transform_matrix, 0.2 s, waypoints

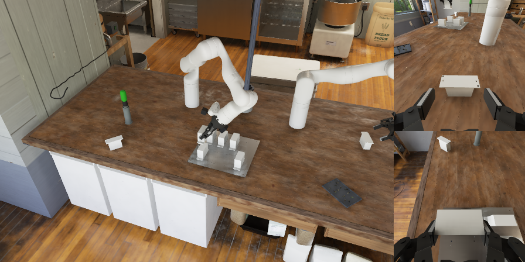R 506 -78 171, -1 -62 -78, -100 3 -1, 65. L 117 743 87, 26 -83 -50, -95 -30 0, 85. Camera 1689 368 1190, -72 -30 -62, -36 93 -3
right matrix: -0.025 -1.000 -0.012 0.506 -0.780 0.027 -0.625 -0.078 0.625 -0.006 -0.781 0.171; gripper: 0.065
left matrix: 0.152 -0.954 0.260 0.117 -0.474 -0.301 -0.827 0.743 0.867 0.003 -0.498 0.087; gripper: 0.085

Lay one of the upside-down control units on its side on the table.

right matrix: -0.034 -0.999 -0.004 0.500 -0.798 0.030 -0.601 -0.043 0.601 -0.017 -0.799 0.147; gripper: 0.056
left matrix: 0.154 -0.955 0.255 0.111 -0.478 -0.298 -0.827 0.747 0.865 0.005 -0.502 0.059
